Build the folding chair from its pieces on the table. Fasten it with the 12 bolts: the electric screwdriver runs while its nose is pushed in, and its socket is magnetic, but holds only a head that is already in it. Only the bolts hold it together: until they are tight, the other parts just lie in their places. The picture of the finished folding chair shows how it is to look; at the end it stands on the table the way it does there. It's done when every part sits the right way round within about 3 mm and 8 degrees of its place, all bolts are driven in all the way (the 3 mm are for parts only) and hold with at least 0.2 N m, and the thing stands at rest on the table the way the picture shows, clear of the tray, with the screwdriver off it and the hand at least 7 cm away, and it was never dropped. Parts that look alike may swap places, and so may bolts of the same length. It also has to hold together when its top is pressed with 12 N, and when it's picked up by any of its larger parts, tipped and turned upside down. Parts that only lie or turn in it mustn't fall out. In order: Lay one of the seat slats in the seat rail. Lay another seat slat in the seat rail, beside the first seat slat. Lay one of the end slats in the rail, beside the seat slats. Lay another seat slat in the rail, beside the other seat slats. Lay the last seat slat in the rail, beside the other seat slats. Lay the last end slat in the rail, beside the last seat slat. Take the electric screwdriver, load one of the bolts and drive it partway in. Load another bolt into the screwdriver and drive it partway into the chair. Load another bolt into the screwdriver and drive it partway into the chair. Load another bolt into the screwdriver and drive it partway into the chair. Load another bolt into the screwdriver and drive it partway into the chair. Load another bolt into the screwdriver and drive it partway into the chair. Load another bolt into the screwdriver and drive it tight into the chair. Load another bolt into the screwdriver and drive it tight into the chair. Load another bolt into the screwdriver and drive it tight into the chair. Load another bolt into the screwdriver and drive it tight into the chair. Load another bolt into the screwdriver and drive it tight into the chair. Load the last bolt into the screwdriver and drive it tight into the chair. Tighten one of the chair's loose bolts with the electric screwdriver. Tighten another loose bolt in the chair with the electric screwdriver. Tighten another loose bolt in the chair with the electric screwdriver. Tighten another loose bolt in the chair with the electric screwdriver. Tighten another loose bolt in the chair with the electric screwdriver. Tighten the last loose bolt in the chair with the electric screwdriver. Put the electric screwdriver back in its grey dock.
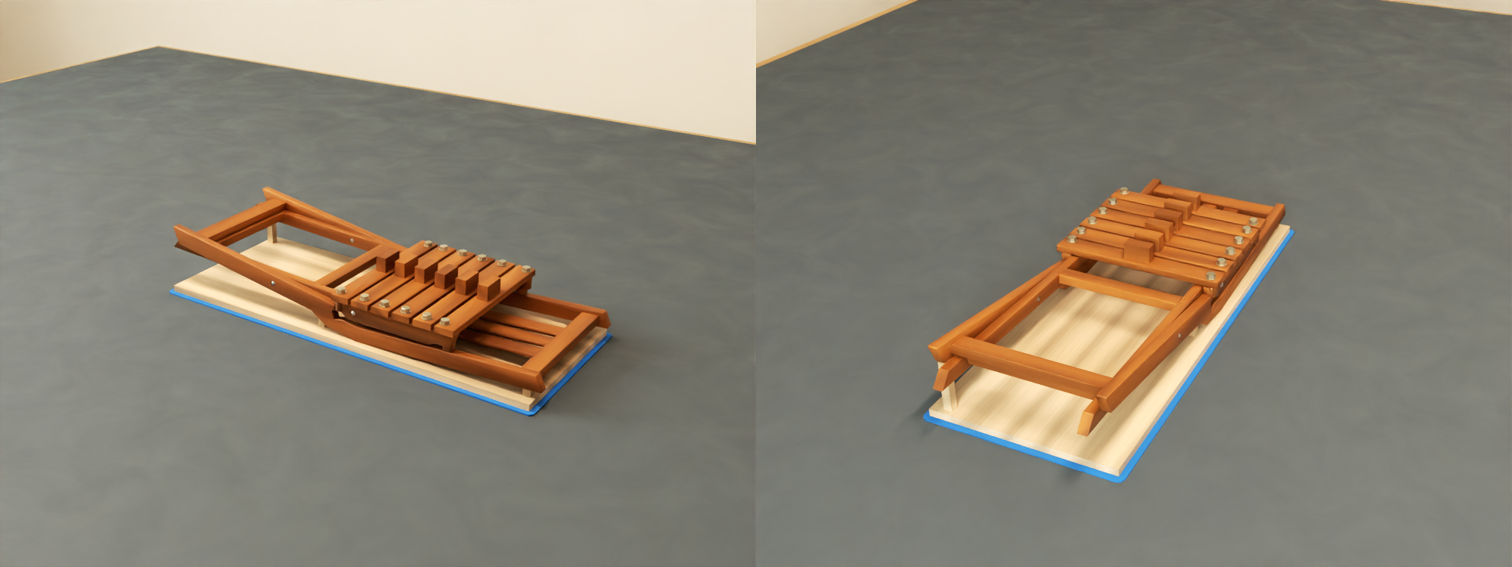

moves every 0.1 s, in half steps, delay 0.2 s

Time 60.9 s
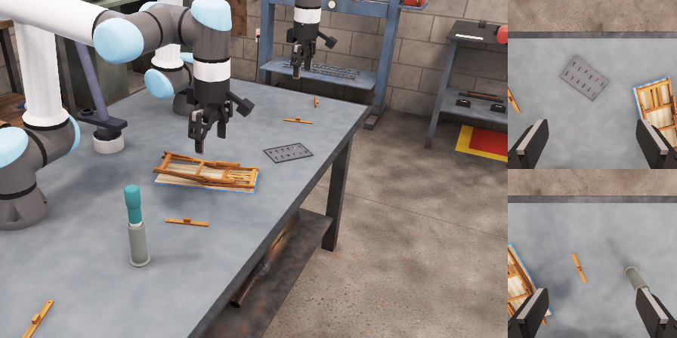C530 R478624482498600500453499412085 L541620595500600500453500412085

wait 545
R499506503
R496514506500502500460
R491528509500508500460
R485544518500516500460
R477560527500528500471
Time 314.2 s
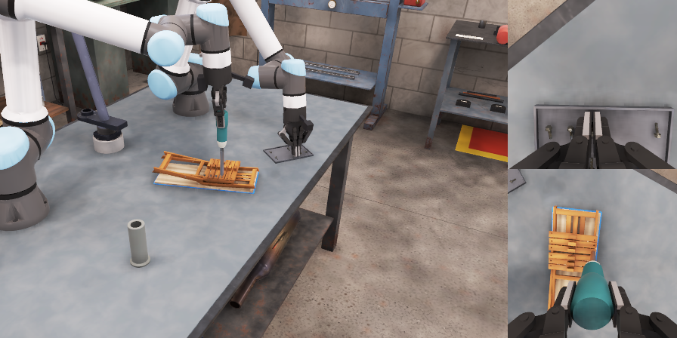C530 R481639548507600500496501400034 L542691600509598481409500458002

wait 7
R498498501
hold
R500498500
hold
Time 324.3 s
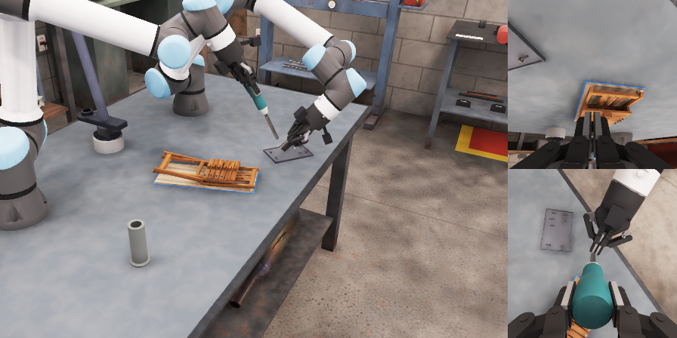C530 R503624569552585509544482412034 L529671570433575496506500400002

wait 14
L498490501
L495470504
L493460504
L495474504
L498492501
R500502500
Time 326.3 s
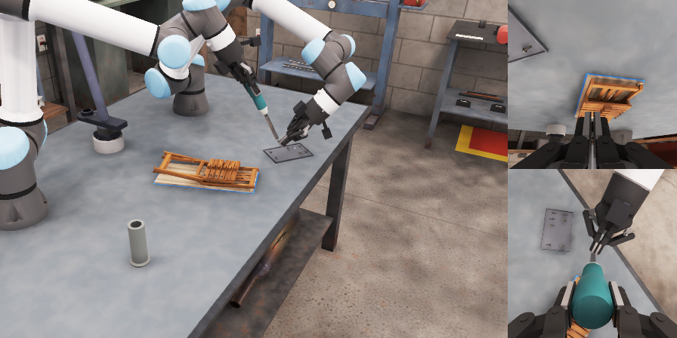C530 R503624569552585509544482412034 L528665571434575496506500400002

hold
hold
hold
R503500501504506501500
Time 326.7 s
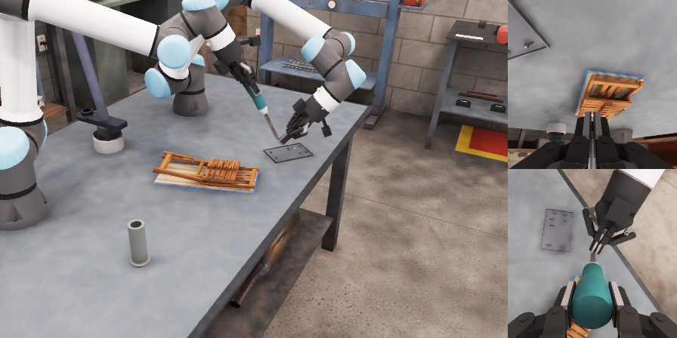C530 R503624569552585509544482412034 L527665571434575496506500400002

R503500501511520501500
R503500501515530501500
R501500502517532501500
R501498502517532501500
R499498503517532501500
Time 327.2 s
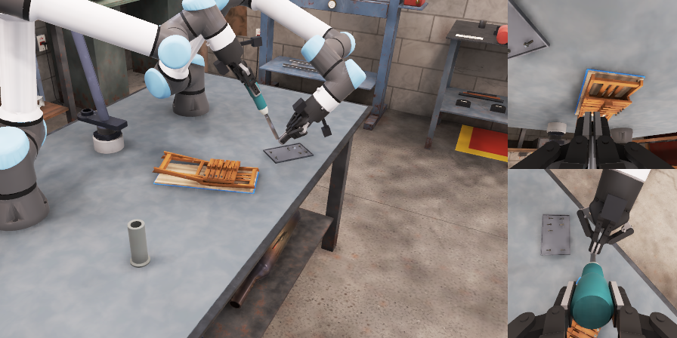C530 R503624570553585507532488406034 L527664571434575496506500400002

R498498501517532501500
R500498500517530501500
R501498502517530501500
R501498502517532501500
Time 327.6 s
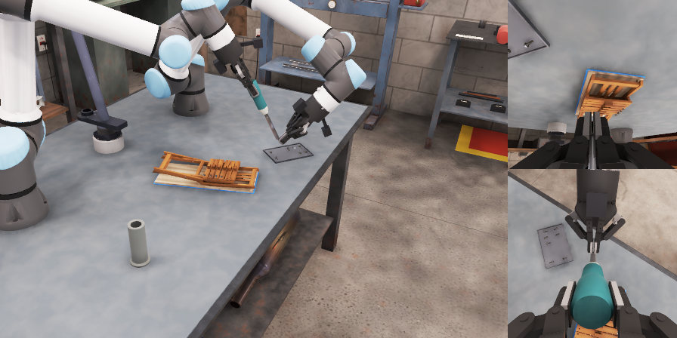C530 R503624570554584504508500400034 L527664571433575496506500400002

R500498500517532501500
R500498500517530501500
R500498500517530501500
R500498500517532501500
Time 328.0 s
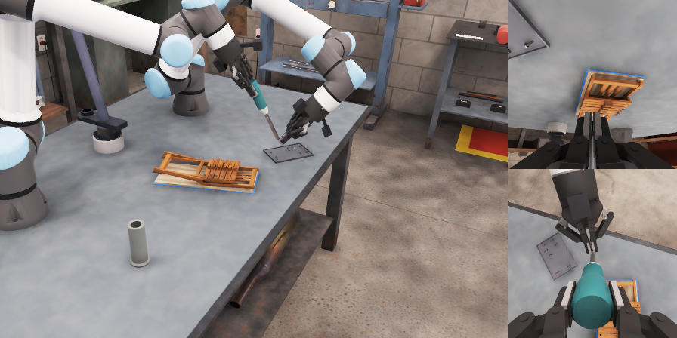C530 R503624570554584501483512402034 L527664571433575496506500400002

R499498503517532501500
R499498503517532501500
R501498502511522501500
R500498500504506501500
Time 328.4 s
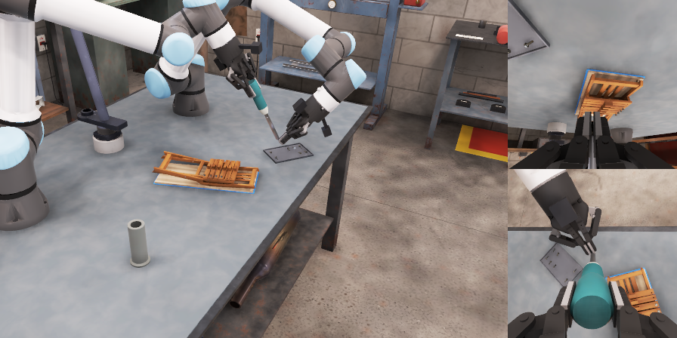C530 R503624570553585498460523411034 L527664571433575496506500400002

R500500500500496500500
R500500500497494499500
R500500500497494499500
hold
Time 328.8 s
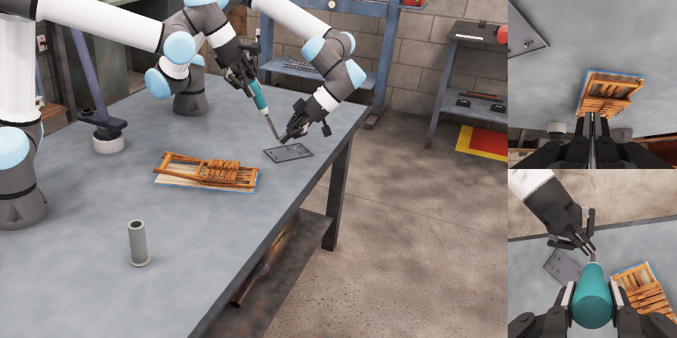C530 R503624570553585497453527416034 L527664571433575496506500400001

hold
hold
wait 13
L498500501500500500514
L498500501500500500503
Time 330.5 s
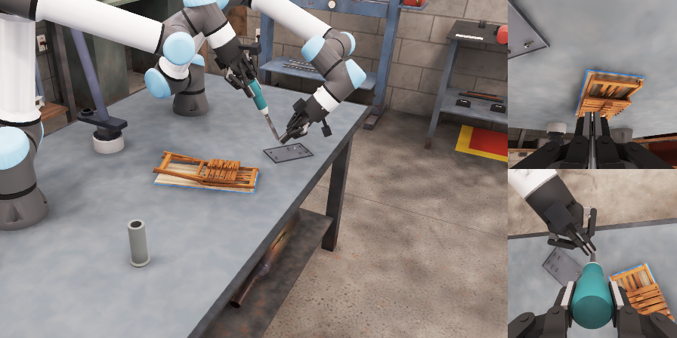C530 R503624570553585498455526415034 L527665571434575496506500400001

L500500500
R497494499 L506496500
R494486500 L513488502
R487472498500500500500 L525476504497502497500
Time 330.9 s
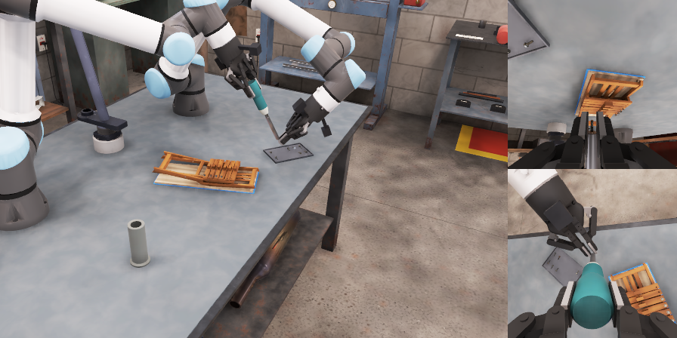C530 R503624570553585498455526415034 L527664571434575496506500400008

R481462494499498503500 L533466510491508492500
R475458487496492508500 L534472525481518481500
R470458479492486515500 L530484540471530470500
R468472468490480520500 L520500552466538463500
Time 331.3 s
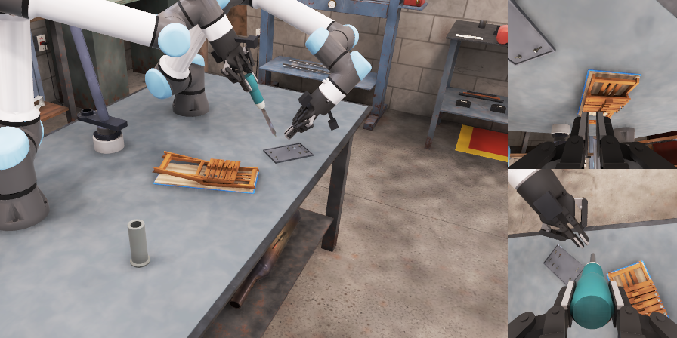C530 R500618569551586498456524414034 L533659573437577495501495400008

R467488458491476522500 L512512561465544459500
R468504454491476522500 L507522565469546458500
R468514454491476524500 L506528570474548454500
R471526457491476524500 L504534568478548454500
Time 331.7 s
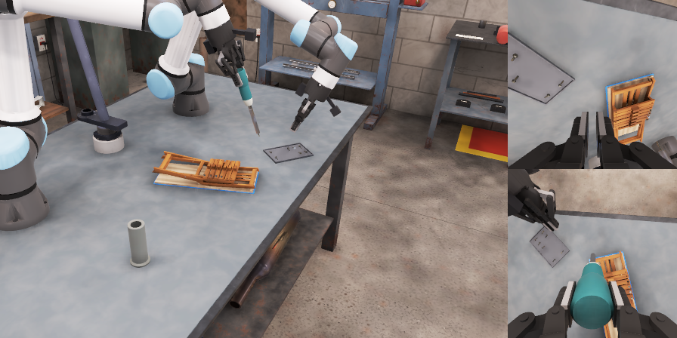C530 R493613561538592499467513406034 L537660585458590490468474409008

R475532458492476522500 L504540568480548454500
R480542460494476521500 L500548563485548454500
R484550465497476522500 L498554558489548453500
R489556474497482518500 L496558546494544458500
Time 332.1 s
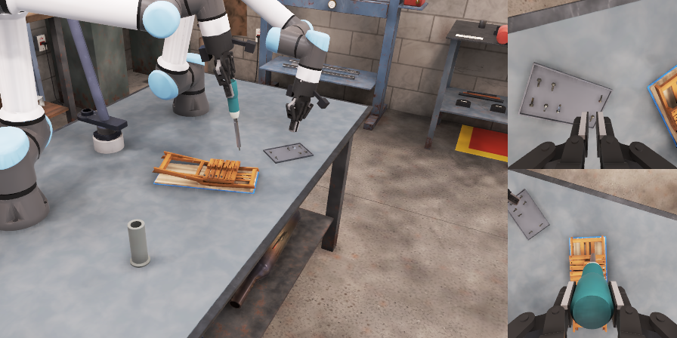C530 R487619552522597500484504401034 L539668599484597484430477432008

R495556485497490509500 L497558535497534465500
R498550494497494505500 L499554522499522477500
R499540498 L497550511501510489500
R500526500 L497538503501504496500
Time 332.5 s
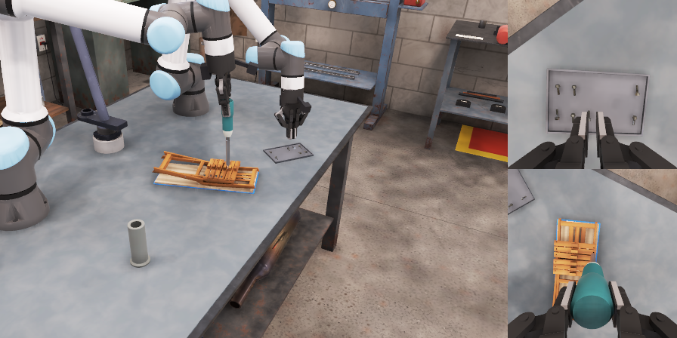C530 R485631547512599500495501400034 L538680608506598481410496457008

R500514500 L498524501
R500504500
L500502500
L500500500
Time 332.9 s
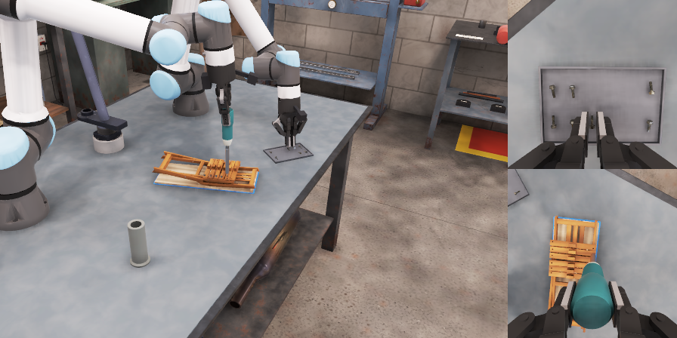C530 R485637547511599500496501400034 L538687609508598481409499459008

hold
hold
hold
hold
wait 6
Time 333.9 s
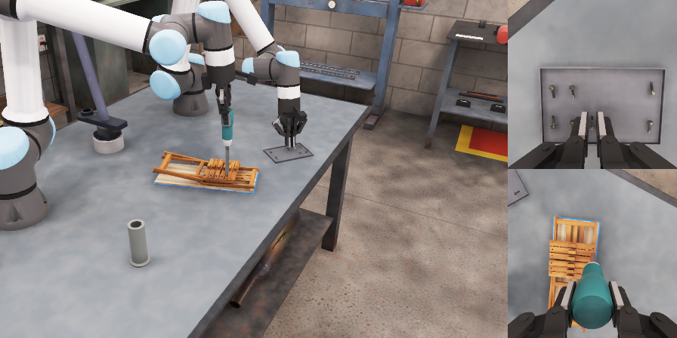C530 R485637547511599500496501400034 L538687609508598481409500459008

hold
hold
hold
hold
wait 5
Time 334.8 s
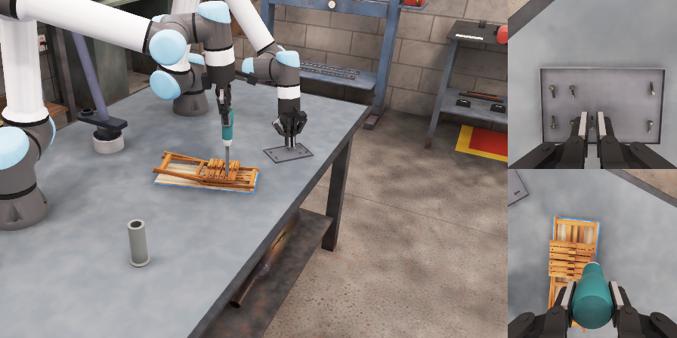C530 R485637547511599500496501400034 L538687609508598481409500459008

hold
hold
hold
hold
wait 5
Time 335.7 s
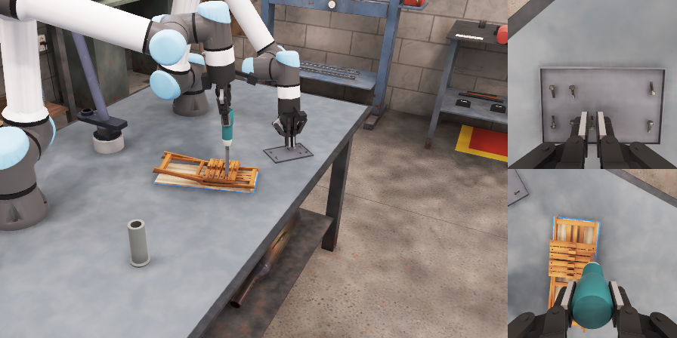C530 R485637547511599500496501400034 L538687609508598481409500459008

hold
L500502500
L500508500
L500512500
L500514500
L498512501
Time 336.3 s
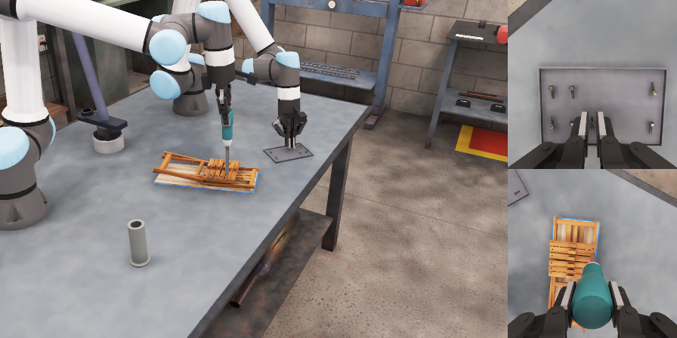C530 R485637547511599500496501400034 L538688609508598481409500459008

L498512501
L500508500
L500506500
L500502500500500500495
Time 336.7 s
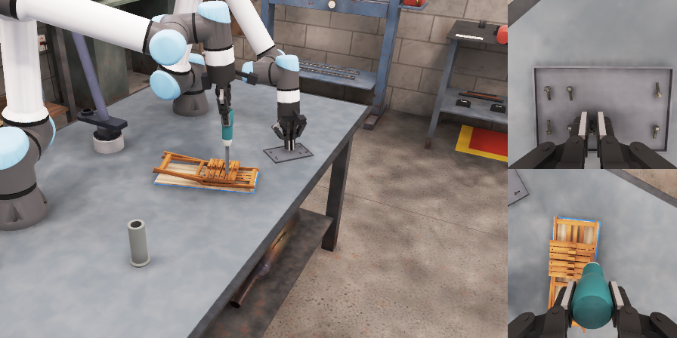C530 R485637547511599500496501400034 L538691609508598481409499459008

L500498500
hold
L500504500
hold
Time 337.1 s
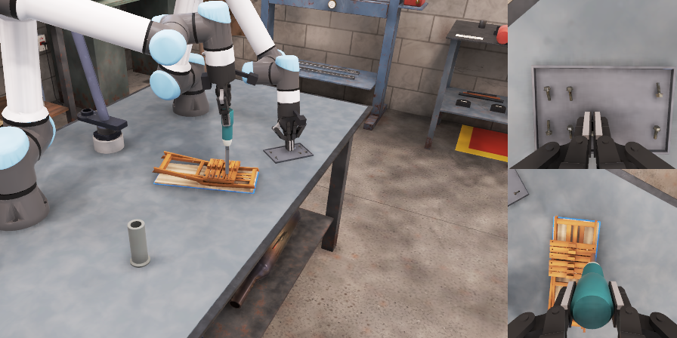C530 R485637547511599500496501400034 L538691609508598481409500459002

hold
hold
hold
hold
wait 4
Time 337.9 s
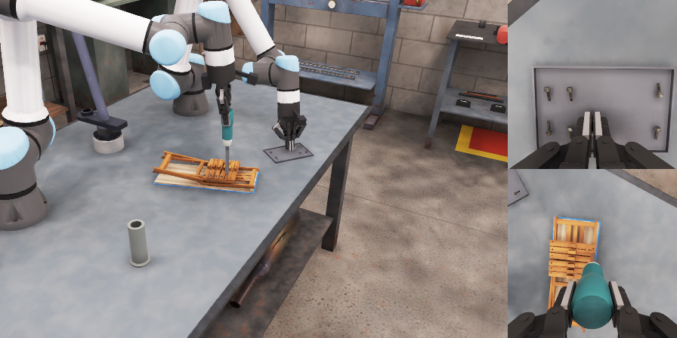C530 R485637547511599500496501400034 L538691609508598480409500459002

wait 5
R500500500
R500506500
R501512502
R501510502
hold
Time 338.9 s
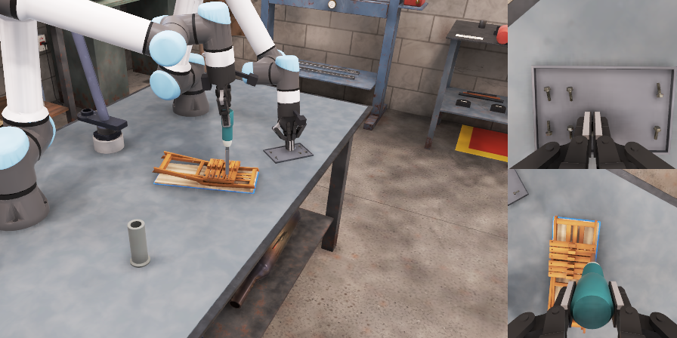C530 R485638547511599500496501400034 L538691609508598480409500459002

hold
hold
hold
hold
hold
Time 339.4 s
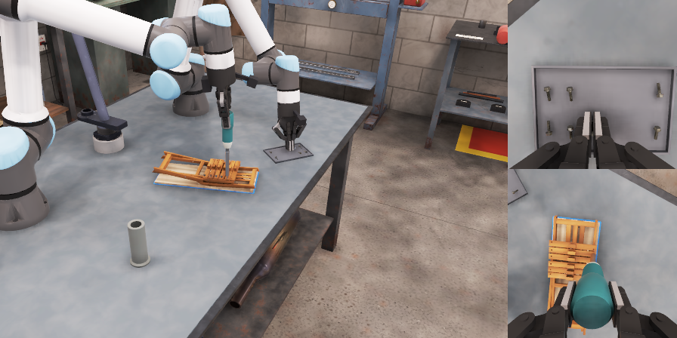C530 R485639547511599500496501400034 L538691609508598480409500459002

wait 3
R500502500
R498506501
R498506501
hold
hold
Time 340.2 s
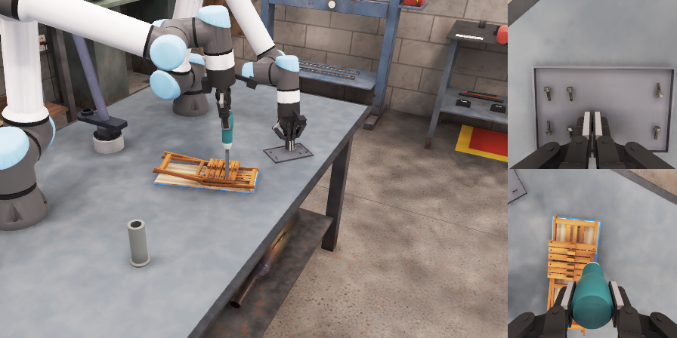C530 R485640547511599500496501400034 L538691609508598480409500459002

R499500498
hold
hold
hold
hold
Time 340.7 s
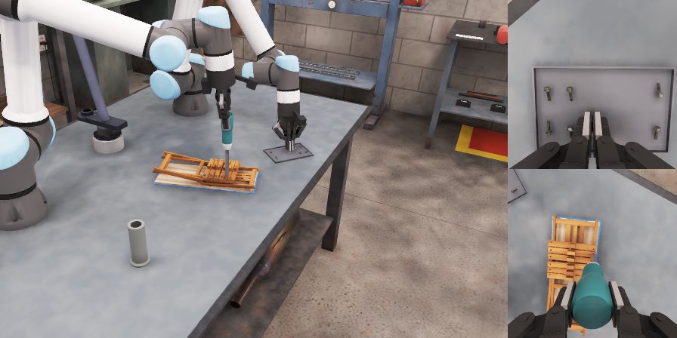C530 R484640547511599501496501400034 L538691609508598480409500459002

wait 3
L500500500
R500504500 L500494500
R500506500500500500500 L500484500
R500510500 L500470500501498502500
R500510500 L501458496500494506500
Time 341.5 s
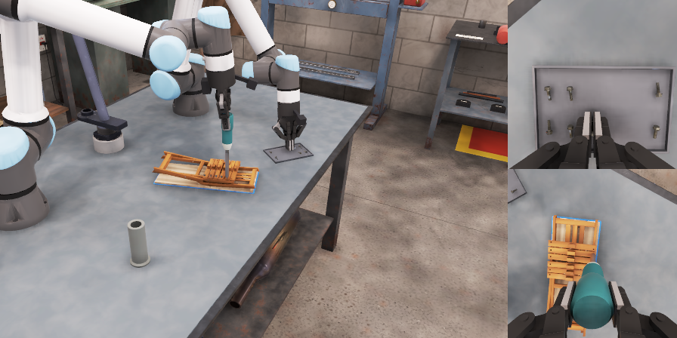C530 R484640547511599501496501400034 L538690609508598481409499459002

L500452487501486515500
L498450475501478523500
R500508500 L497450465504470530500
L494452458507464534500
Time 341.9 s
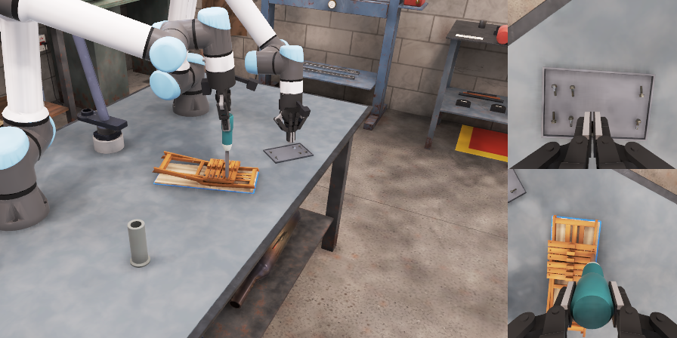C530 R485641547511599501496501400034 L538681607503598481413493452002

L492456452510462537500
R497508499 L491462448511460539500
L489470447513460538500
R500508500 L486474446515462537500
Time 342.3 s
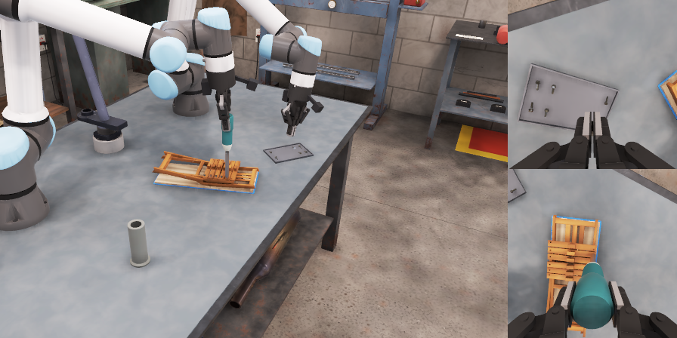C530 R485641547511599501496501400034 L536671598483597485433477429002

L485476444518464536500
R500506500 L485480444520462535500
R500500500 L485484444523462537500
R492498501501500496500 L487492448527464537500
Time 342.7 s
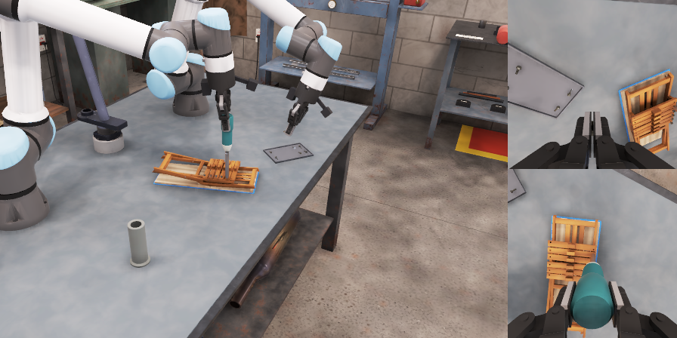C530 R484641547511599501496501400034 L533664586462592489463474411002

R477502501501500485500 L486500452529466537500
R462504500503500476500 L487510460527470531500
R451506498502500468500 L489520468524474528500
R446510497503500465500 L492526475520480521500
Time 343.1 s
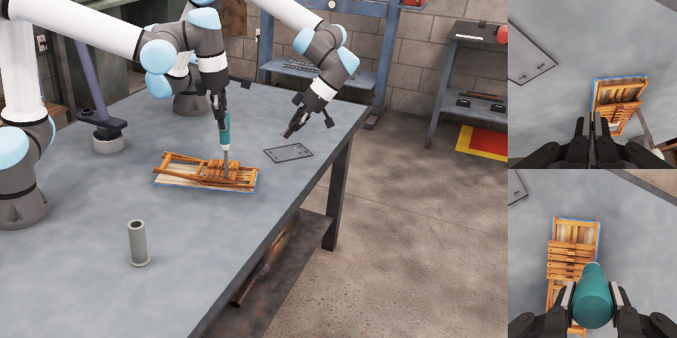C530 R481641547519598501496501400034 L530663575442581494494488401002

R444514498502500463500 L495530485513488513500
R448518496504500467500 L497530492506494506500
R457520498503500476500 L499522498
R470512497501500485500 L500512500
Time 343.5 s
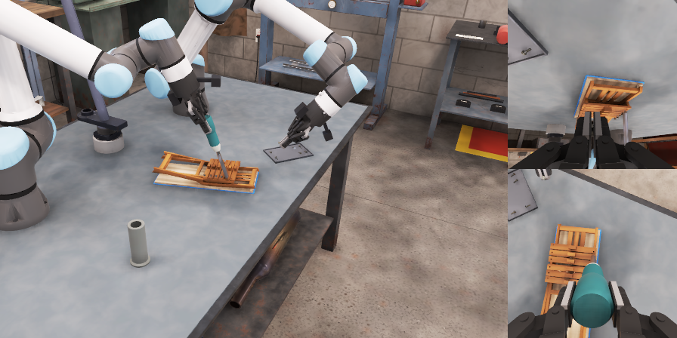C530 R470643547546589502497504400034 L529668571432574496507501400002

R485500499
R497484499
R504470499 L500500500
R506470498
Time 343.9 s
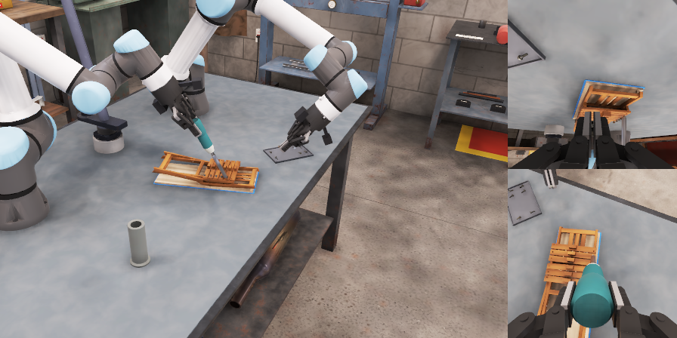C530 R464644546555583503497505400034 L529671570432573496508501400002

hold
hold
R501498502
hold
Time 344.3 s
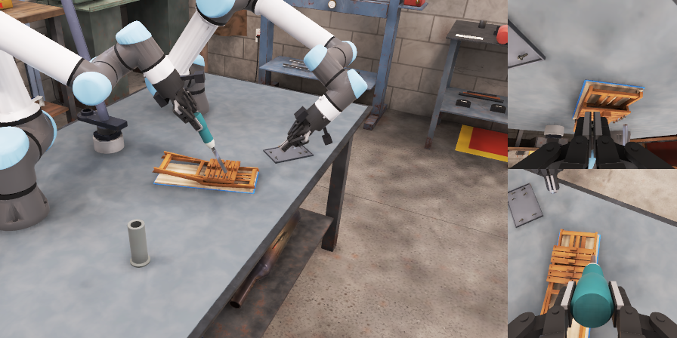C530 R465640546554584503497505400034 L529671570432573496508501400002

R500498500
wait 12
R496492499
R492482501
R496464506504504499500
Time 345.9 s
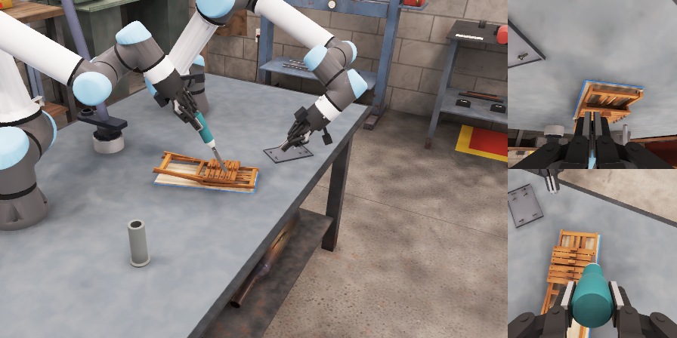C530 R465640546555584503497505400034 L529671570432573496508501400002

R504448511506510500500
R527438523509518501500
R552438535511524501500
R570446544513526502500
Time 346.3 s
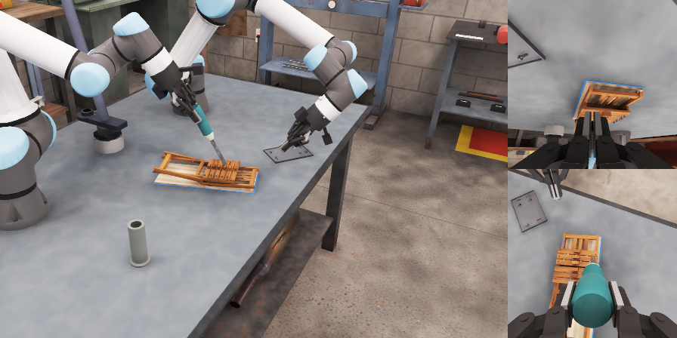C530 R465633547555584503494508400034 L529671570432573496508501400002

R577454548515524499500 L500500500
R582462549515526499500
R584472550515526499500
R582486544514524497500
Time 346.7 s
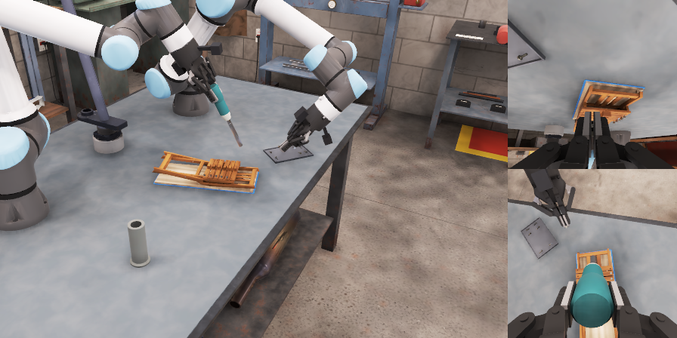C530 R479621556554584500475516405034 L528671570432573496507501400002

R577502535514522497500
R561518526509516497500
R542530511506510498500
R525528504
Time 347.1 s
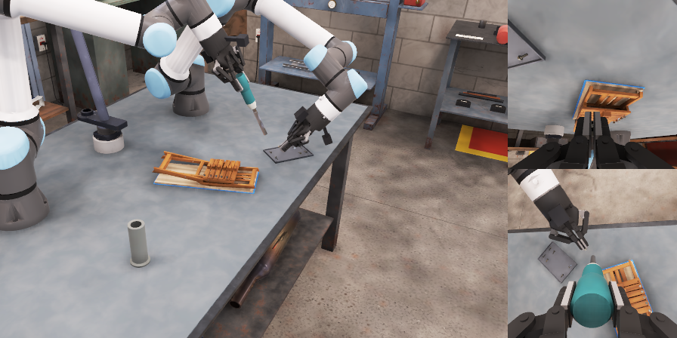C530 R496618566553585498457525413034 L529671570432573496507501400002

R515520501
R506508500
hold
hold
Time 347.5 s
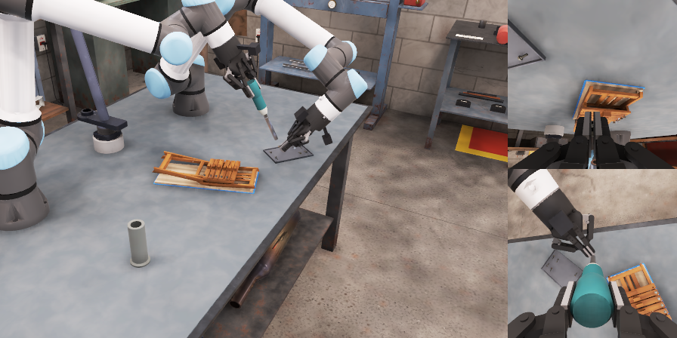C530 R503623567553585497453527416034 L529671570432573496508501400002

hold
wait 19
L499496498
L494482496
L489464493
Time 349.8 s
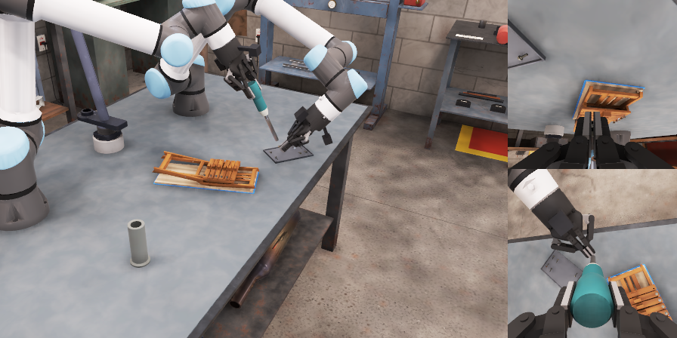C530 R503624567553585497453527416034 L529671570432573496508501400002

L491466492
L497486497
hold
hold
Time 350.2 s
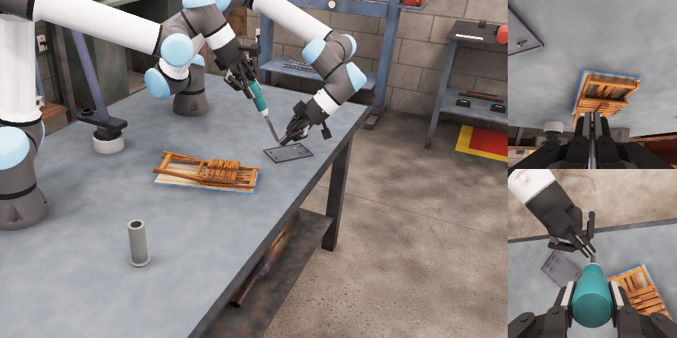C530 R503624567554584497453527416034 L527665569433574496507501400002

L500500500
hold
R500498500500498500500
R500498500496492499500
R497498499493484498500
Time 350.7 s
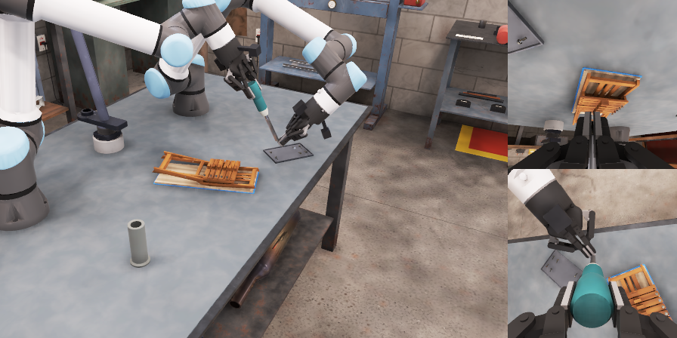C530 R503624567554584497453527416034 L527665569432573496507501400002

R497498499491482499500
R500498500491484499500
R501500502498496501500
R501500502504506501500
